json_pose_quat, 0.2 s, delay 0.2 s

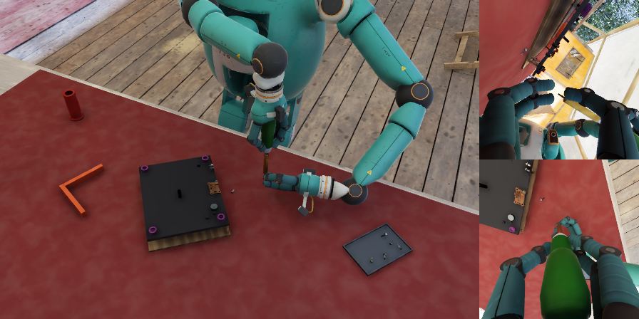R 438 223 224, -5 1 -100, -90 43 5, 17, tips 0 -17 145, 12 21 146, -12 13 146. L 434 217 93, 26 -97 0, 57 16 80, 12, tips 0 15 129, 12 -14 131, -12 -14 130. Base. Camera 1147 494 918, -64 -31 -70, -44 90 1
{"right": {"position": [0.438, 0.223, 0.224], "rotation": [0.016, 0.531, -0.847, -0.018], "gripper": 0.017, "thumb": [0.000, -0.017, 0.145], "index": [0.012, 0.021, 0.146], "middle": [-0.012, 0.013, 0.146]}, "left": {"position": [0.434, 0.217, 0.093], "rotation": [0.695, 0.636, 0.307, -0.132], "gripper": 0.012, "thumb": [0.000, 0.015, 0.129], "index": [0.012, -0.014, 0.131], "middle": [-0.012, -0.014, 0.130]}, "base": [0.000, 0.000, 0.000]}

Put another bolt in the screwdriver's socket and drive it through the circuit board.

{"right": {"position": [0.437, 0.223, 0.230], "gripper": 0.002, "thumb": [0.000, 0.004, 0.135], "index": [0.012, -0.002, 0.136], "middle": [-0.012, 0.002, 0.142]}, "left": {"position": [0.434, 0.219, 0.093], "gripper": 0.013, "middle": [-0.012, -0.014, 0.131]}}
